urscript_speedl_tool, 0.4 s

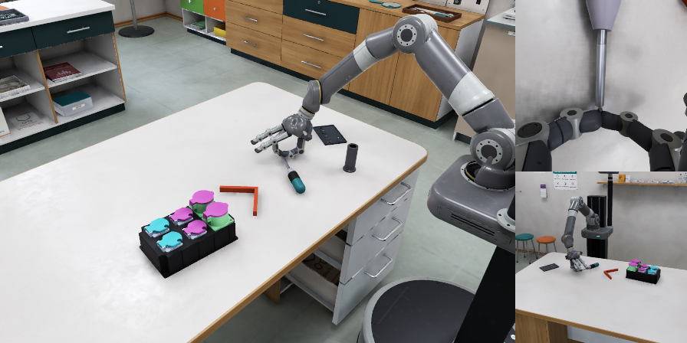R 97 895 1397, -46 88 -12, -85 -47 -21, 0, tips 0 -11 158, 30 113 166, 0 6 160, -30 113 166. Base. Camera 915, 1 57 82, 100 -1 0

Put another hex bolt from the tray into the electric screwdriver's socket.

speedl(in_tool([0.014, 0.002, -0.001, 0.00, 0.00, 0.00]), a=5)
rq_move(255)
set_thumb([0.000, 0.000, 0.000])
set_index([0.000, 0.000, 0.000])
set_middle([0.000, 0.000, 0.000])
set_ring([0.000, 0.000, 0.000])
set_base([0.000, 0.000, 0.000])
